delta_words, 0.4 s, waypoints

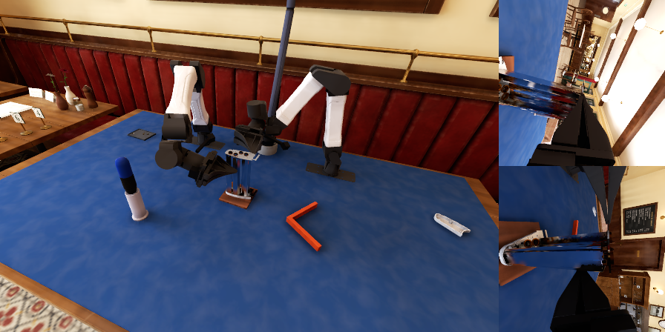R -32 426 571, 92 35 -18, 34 -94 -7, 0. L 32 387 620, -31 3 -95, 7 -100 -5, 0. Camera 560, 2 58 81, 100 -4 0

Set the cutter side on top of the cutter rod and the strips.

R tipaway 0 L away 1 tipnear 1 tipright 4 close 1
